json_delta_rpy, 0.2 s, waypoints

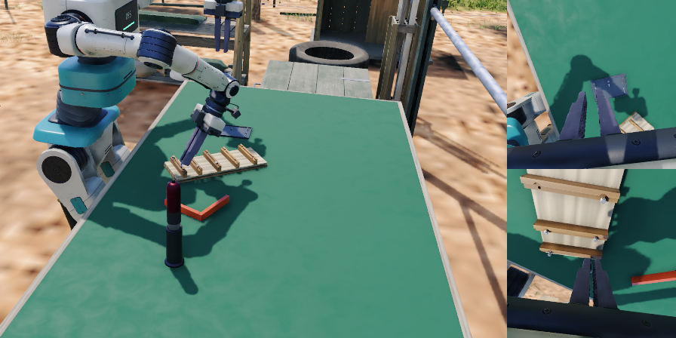R 379 -205 825, -41 -28 -87, 57 -82 0, 6. L 400 261 1046, 0 0 -100, 100 -10 0, 18. Base. Camera 729 -1654 1598, -9 88 -47, 99 13 6

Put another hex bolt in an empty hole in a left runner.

{"right": {"position": {"x": -0.2, "y": 0.9, "z": -3.0}, "rotation": {"roll": -0.3, "pitch": 0.4, "yaw": 0.1}, "grip": 0.00}, "left": {"position": {"x": -0.1, "y": -0.1, "z": 0.1}}}
